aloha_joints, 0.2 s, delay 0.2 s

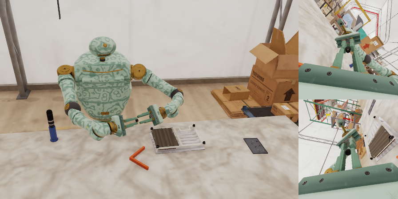R joints 82 -7 -50 39 -75 91 -45, 574 159 240, -36 93 0, 39 15 -91, 16. L joints 46 59 -31 105 -50 48 -46, 559 193 239, 36 -93 0, -72 -28 63, 26. Torso joints 211. Base. Camera 1696 5 1013, -85 17 -49, 18 98 4
[0.809, 1.027, -0.533, 1.826, -0.870, 0.846, -0.801, 0.23, 1.434, -0.116, -0.869, 0.684, -1.317, 1.588, -0.789, 0.15, 0.211, 0.000, 0.000, 0.000]

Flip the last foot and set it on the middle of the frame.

[0.831, 1.013, -0.550, 1.819, -0.883, 0.840, -0.788, 0.23, 1.434, -0.116, -0.869, 0.684, -1.317, 1.588, -0.790, 0.00, 0.211, 0.000, 0.000, 0.000]
